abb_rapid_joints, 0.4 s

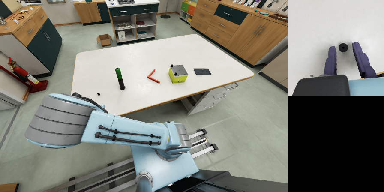R joints -79 45 -30 110 -39 24 96, 425 385 798, 54 -12 -83, -23 -97 -1, 30. Torso joints 430. Base. Camera 9 163 1407, 55 -17 -81, -30 -95 0
MoveAbsJ [-78.9,45.0,-30.1,110.3,-39.2,23.9,96.0], vmax, fine, tool0;
g_MoveTo 30.3;
Set_torso [430.1];
Set_base [0.0,0.0,0.0];

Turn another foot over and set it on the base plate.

MoveAbsJ [-79.3,47.3,-30.5,110.2,-38.6,21.8,97.8], vmax, fine, tool0;
